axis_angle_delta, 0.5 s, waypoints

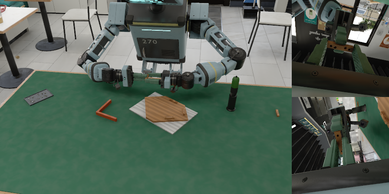R 485 -13 934, 1 100 0, -1 0 -100, 10. L 486 5 934, -1 -100 0, 100 -1 0, 51. Base. Camera 1770 258 1752, -79 -17 -59, -18 98 -4

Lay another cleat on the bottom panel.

right position: -0.1 0.0 -0.1; rotation: -0.96 0.26 0.01 0.8; gripper: 0.0
left position: 0.1 0.4 0.0; rotation: 0.45 -0.38 0.81 0.1; gripper: 6.8
base: 0.0 0.0 0.0
